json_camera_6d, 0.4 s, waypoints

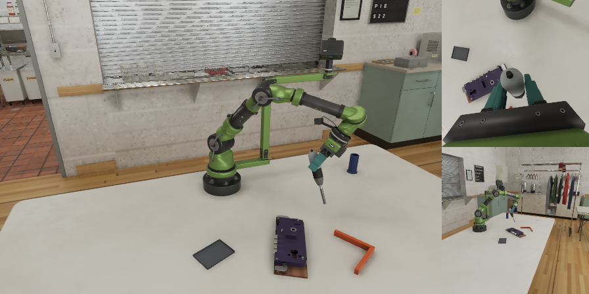R 335 64 1115, -48 75 47, 46 -24 85, 38. Camera 725, -2 -91 -40
{"arm": {"position": [0.335, 0.064, 1.115], "rotation": [-0.750, -0.621, 0.227, 0.459, -0.241, 0.855], "gripper": 0.038}}

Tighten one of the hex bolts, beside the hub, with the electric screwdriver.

{"arm": {"position": [0.283, 0.094, 1.058], "rotation": [-0.712, -0.667, -0.220, 0.045, -0.357, 0.933], "gripper": 0.028}}
